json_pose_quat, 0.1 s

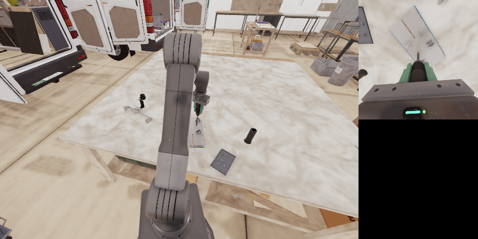R 577 -223 175, -1 1 -100, 67 74 0, 32. Base. Camera -86 -12 736, 73 -10 -68, -13 -99 0
{"arm": {"position": [0.577, -0.223, 0.175], "rotation": [0.007, -0.359, -0.933, -0.002], "gripper": 0.032}, "base": [0.000, 0.000, 0.000]}

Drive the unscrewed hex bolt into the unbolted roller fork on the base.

{"arm": {"position": [0.581, -0.228, 0.177], "gripper": 0.000}}
